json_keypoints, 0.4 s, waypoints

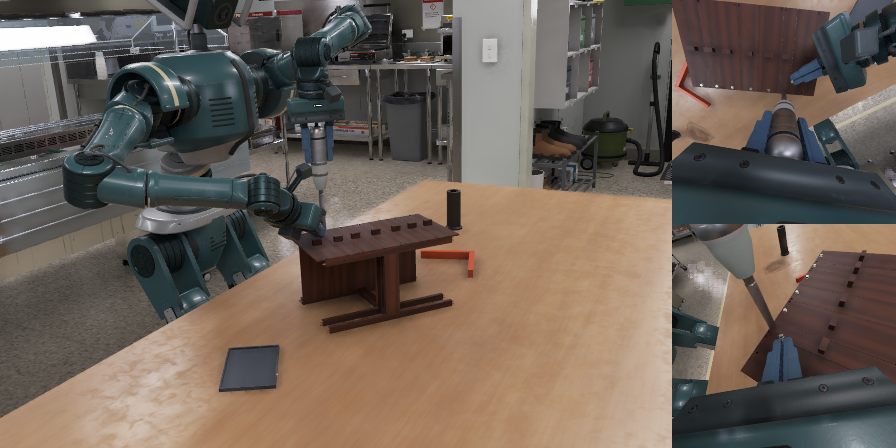R 415 -139 171, 1 82 -57, 100 -1 0, 2. L 400 -93 318, 1 0 -100, -72 -69 -1, 34. Base. Camera 1140 -1267 595, -49 82 -29, 86 50 -5
{"right": {"points": [413.7, -237.5, 239.2, 404.0, -139.0, 170.5, 425.8, -139.2, 170.6]}, "left": {"points": [399.1, -93.6, 438.1, 380.4, -111.8, 317.9, 419.1, -74.6, 318.3]}, "base": [0.0, 0.0, 0.000]}

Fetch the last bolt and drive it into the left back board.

{"right": {"points": [414.6, -237.4, 236.5, 405.7, -139.0, 167.7, 426.0, -139.2, 167.8]}, "left": {"points": [399.0, -92.2, 433.9, 392.5, -100.4, 314.0, 407.0, -86.5, 313.9]}, "base": [0.0, 0.2, 0.000]}
